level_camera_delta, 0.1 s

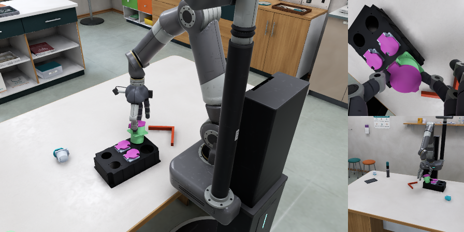R -154 757 1036, -5 98 -20, 10 20 97, 55, tips 0 -41 175, 30 95 176, 0 38 178, -30 94 176. Base. Camera 915, 1 57 82, 100 -1 0

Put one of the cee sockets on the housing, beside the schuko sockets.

R500499500503500500485t500520495i500500500m500470491 B500500500
